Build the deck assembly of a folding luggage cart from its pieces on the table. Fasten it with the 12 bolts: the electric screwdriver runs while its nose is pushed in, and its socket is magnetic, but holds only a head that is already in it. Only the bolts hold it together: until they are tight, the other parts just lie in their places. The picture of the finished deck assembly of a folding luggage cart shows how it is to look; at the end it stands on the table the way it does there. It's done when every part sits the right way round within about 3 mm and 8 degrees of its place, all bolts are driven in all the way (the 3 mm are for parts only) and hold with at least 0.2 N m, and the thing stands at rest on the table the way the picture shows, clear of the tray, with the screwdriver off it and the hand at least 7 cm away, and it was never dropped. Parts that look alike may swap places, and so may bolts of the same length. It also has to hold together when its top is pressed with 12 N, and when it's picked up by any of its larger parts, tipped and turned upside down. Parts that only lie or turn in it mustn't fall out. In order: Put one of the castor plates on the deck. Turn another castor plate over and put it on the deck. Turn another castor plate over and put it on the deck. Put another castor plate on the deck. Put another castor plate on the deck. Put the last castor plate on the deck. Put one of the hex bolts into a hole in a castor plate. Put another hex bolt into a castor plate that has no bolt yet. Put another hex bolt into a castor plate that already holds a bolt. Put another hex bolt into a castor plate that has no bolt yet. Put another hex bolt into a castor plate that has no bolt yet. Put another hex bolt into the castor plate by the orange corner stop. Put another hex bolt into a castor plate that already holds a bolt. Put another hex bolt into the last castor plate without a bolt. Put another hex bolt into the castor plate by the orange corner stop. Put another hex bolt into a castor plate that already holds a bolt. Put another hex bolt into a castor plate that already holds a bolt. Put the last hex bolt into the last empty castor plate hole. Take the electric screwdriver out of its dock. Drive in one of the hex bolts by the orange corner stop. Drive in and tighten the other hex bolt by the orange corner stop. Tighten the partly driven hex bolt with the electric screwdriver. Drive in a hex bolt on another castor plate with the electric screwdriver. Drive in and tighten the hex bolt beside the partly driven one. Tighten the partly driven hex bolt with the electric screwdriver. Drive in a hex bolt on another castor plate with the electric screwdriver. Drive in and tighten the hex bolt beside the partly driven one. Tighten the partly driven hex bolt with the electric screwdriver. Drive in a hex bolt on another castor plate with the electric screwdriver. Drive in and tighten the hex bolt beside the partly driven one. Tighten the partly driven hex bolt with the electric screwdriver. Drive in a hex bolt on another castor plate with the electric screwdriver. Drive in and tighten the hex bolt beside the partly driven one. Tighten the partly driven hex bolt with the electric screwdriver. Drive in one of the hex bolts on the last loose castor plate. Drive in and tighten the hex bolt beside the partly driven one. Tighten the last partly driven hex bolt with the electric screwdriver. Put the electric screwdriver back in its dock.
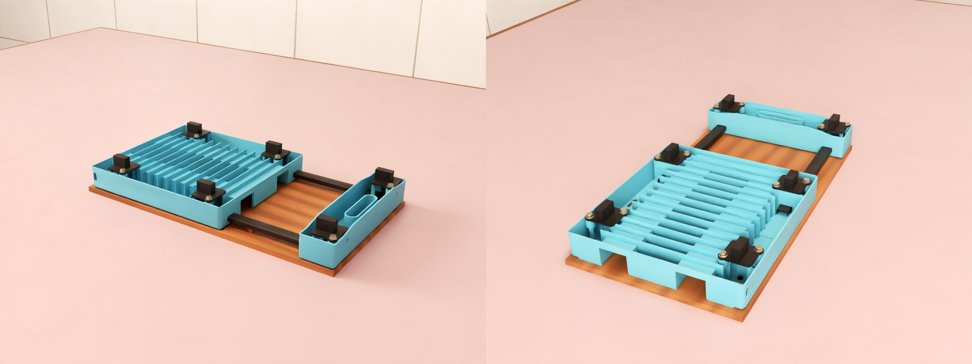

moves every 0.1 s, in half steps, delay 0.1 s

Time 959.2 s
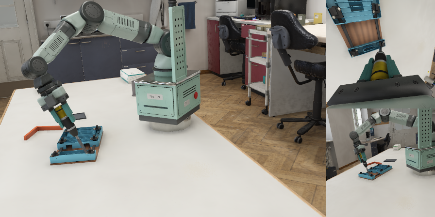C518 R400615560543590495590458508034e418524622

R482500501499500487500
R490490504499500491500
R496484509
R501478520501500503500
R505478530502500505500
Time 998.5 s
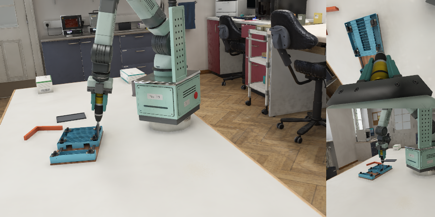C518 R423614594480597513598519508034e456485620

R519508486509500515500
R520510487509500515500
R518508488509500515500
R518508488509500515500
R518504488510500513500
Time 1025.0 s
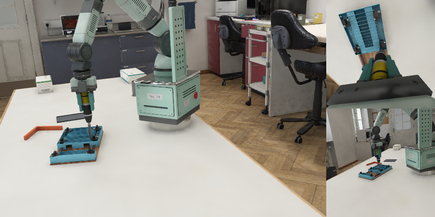C518 R411613594500600500600500506034e440489634

R500506500
hold
hold
hold
hold
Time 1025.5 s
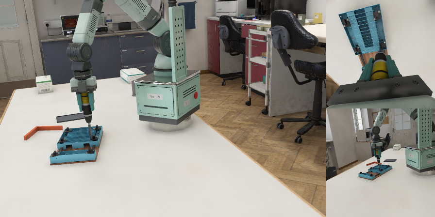C518 R411613594500600500600500506034e440489634

hold
R500506500
hold
hold
hold
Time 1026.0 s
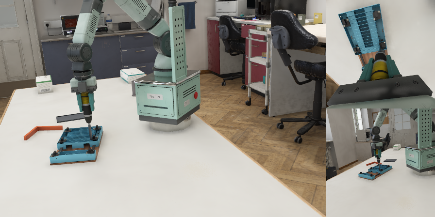C518 R411613594500600500600500506034e440490634

hold
hold
R500506500
R500506500498502499500
hold
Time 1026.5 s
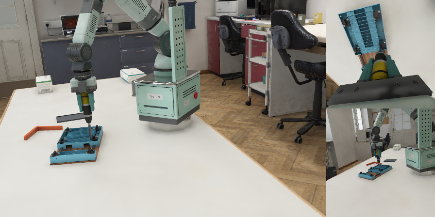C518 R411613594500600500600500506034e440490634

hold
hold
hold
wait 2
R500502500
R500500500
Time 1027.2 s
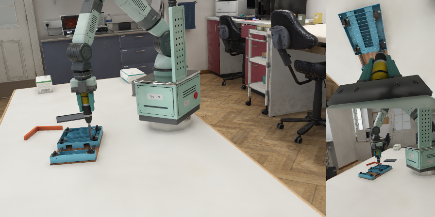C518 R411613594500600499600500506034e440490634

R500498500
R501498498
hold
hold
hold
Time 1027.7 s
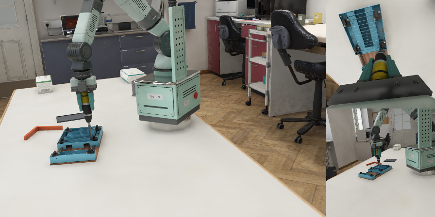C518 R411613594500600499600500506034e440489634

hold
Re490504513
hold
hold
R500500500
hold
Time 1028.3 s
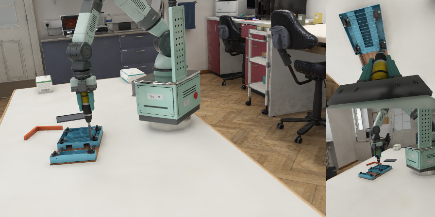C518 R411613594500600500600500506034e439490636

hold
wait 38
R498500499
R494502500499500497500
R487502501499500491500
R482502501499500487500
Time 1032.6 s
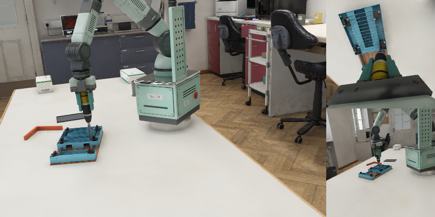C518 R411613594503600499600497506034e438490636

R478502502498500484500
R475504503498500484500
R477504504498500484500
R475506503498500484500
R475506503499500482500
